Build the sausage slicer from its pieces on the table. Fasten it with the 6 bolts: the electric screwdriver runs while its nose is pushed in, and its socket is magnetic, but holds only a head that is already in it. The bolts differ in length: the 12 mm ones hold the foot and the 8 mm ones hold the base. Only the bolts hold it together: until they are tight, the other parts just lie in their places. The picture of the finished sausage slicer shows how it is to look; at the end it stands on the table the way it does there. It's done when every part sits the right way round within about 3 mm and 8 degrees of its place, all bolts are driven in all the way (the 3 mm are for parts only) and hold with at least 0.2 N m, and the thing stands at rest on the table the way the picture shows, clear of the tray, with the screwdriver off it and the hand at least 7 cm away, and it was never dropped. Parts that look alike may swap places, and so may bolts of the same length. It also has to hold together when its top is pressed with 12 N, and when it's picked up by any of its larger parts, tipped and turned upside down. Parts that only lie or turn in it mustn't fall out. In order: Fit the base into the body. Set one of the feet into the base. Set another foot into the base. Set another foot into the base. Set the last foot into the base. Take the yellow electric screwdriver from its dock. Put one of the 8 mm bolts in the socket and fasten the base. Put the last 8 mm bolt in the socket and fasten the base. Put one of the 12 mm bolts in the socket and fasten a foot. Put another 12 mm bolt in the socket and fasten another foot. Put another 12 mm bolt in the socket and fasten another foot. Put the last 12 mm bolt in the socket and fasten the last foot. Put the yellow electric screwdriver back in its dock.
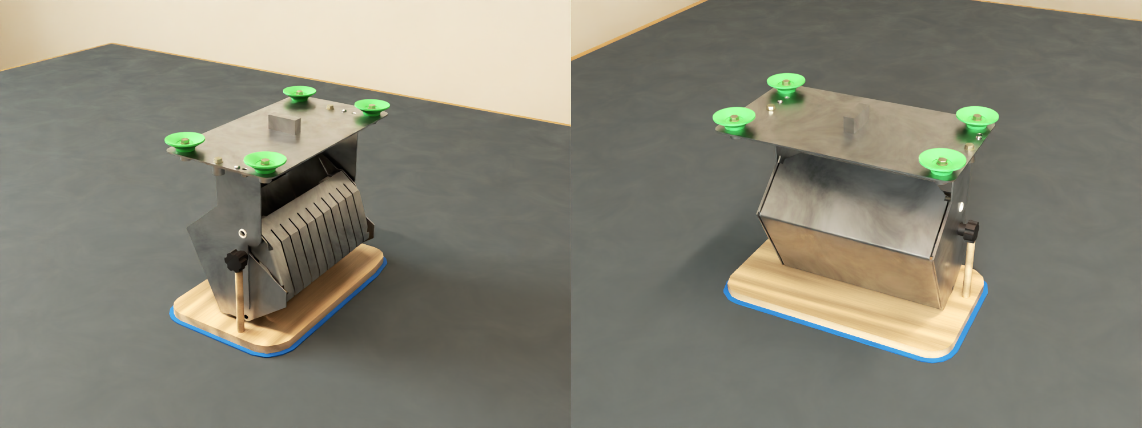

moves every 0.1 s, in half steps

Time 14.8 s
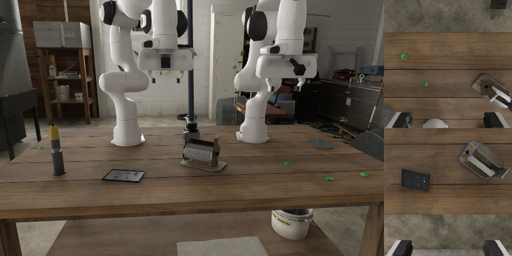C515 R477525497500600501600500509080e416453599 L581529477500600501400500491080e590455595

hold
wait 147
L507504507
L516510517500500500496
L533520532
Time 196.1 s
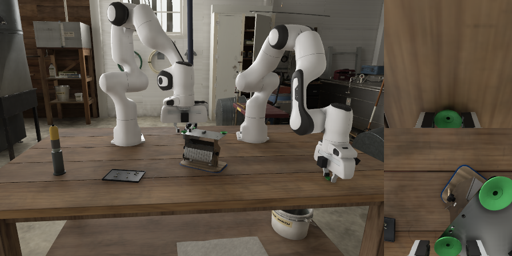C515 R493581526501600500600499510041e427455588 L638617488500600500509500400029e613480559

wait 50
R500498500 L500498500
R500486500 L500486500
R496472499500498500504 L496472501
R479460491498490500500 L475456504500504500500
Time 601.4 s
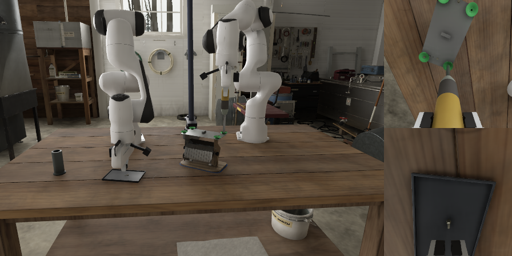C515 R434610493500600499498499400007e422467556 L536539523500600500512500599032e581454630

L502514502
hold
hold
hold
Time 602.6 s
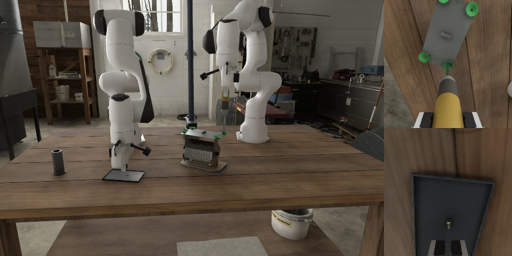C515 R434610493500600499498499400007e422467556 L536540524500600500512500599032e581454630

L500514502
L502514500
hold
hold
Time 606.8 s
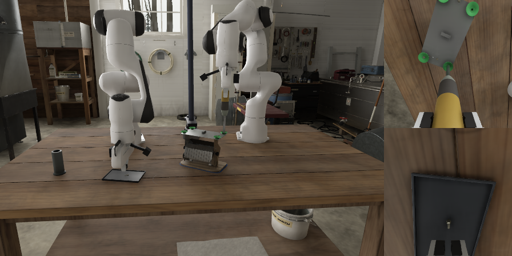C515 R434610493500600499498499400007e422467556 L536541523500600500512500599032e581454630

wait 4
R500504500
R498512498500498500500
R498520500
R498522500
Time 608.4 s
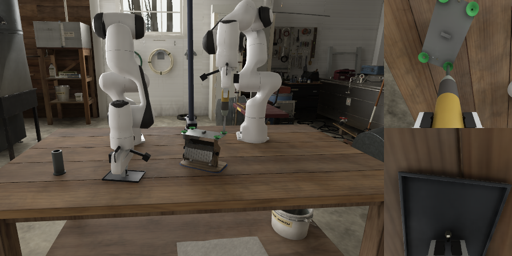C515 R433616493500600499499499400007e423470551 L536541523500600500512500599032e581454629

hold
R500502500
hold
R498502500
R498502500
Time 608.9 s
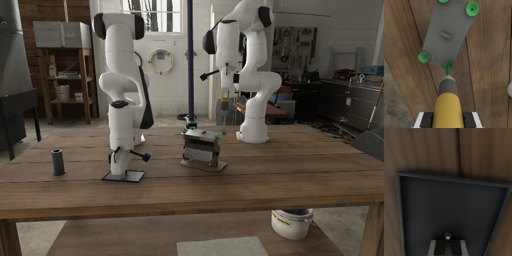C515 R433617493500600499499499400007e423471550 L536541523500600500512500599032e581454629

R500504502
hold
hold
R500502498
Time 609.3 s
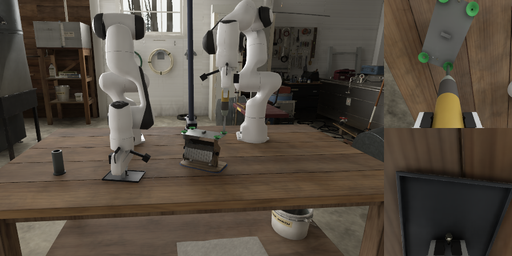C515 R433617493500600499499499400007e423471550 L536541523500600500512500599032e581454630

hold
R500502500
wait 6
R500500500
R500498500
hold
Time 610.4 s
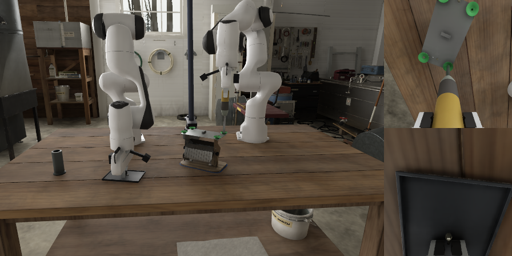C515 R433617493500600500499500400007e423471550 L536541523500600500512500599032e581454629

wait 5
R500502500
hold
R500502500
R500502500500500500497
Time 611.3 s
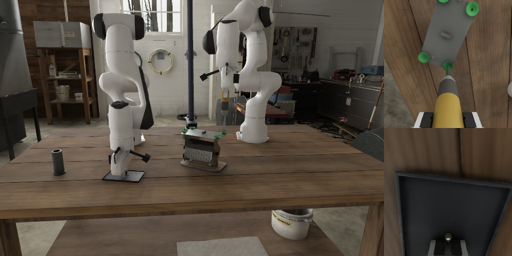C515 R433617493500600499499499400007e423471550 L536541523500600500512500599032e581454629

hold
hold
hold
hold
hold
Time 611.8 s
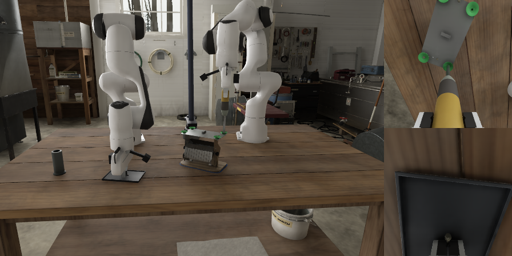C515 R433617493500600499499499400002e423471550 L536541523500600500512500599032e581454629

R500502500500500500497
hold
hold
R500502500500500500504
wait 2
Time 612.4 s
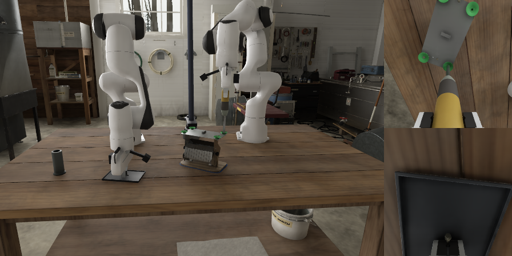C515 R433617493500600499499499400002e423471550 L536541523500600500512500599032e581454629

hold
hold
hold
hold
hold
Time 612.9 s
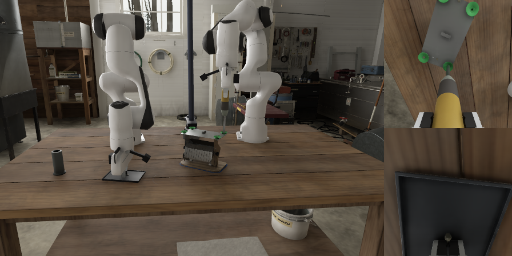C515 R433617493500600499499499400002e423471550 L536541523500600500512500599032e581454629

hold
hold
hold
hold
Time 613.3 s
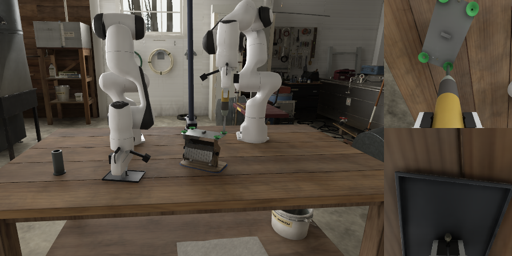C515 R433617493500600499499499400002e423471550 L536541523500600500512500599032e581454629

hold
hold
hold
hold
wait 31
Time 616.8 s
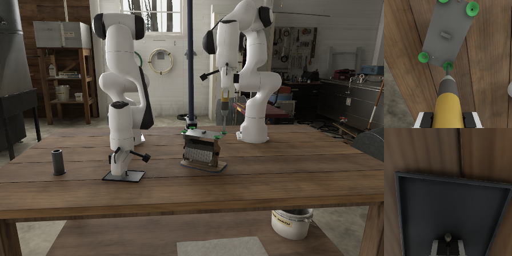C515 R433617493500600499498499400002e423471550 L536541523500600500512500599032e581454630

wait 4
R500500500
R500488500 L500502502
R500472502 L500490502
R506450511500498500500 L488472500500504500500
R519434523 L472456499500508500500
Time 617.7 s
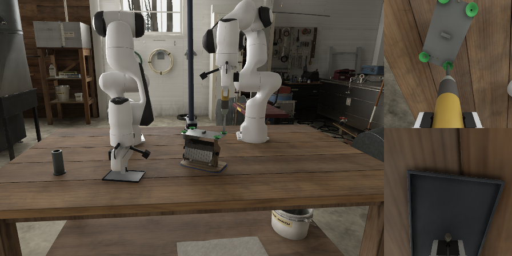C515 R433612494500600499499499400002e422467555 L535538524500600500513500599032e581454630

R534424538502496490500 L439446498500514500500
R545424550501494480500 L419454497500520500500
R538440543503494470500 L424466496500520500500
R526460529504496462500 L440472496500516502500
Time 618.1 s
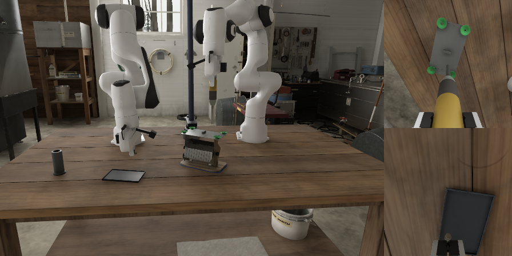C515 R441597502513599499503499400002e420458572 L521529523501600500525500597032e581454625

R519472521505498458500 L448476496500512502500
R521468520503498456500 L446474497500512500500
R528460525505498442500 L427468498500518500500
R536452530506498428500 L411462500500522502500
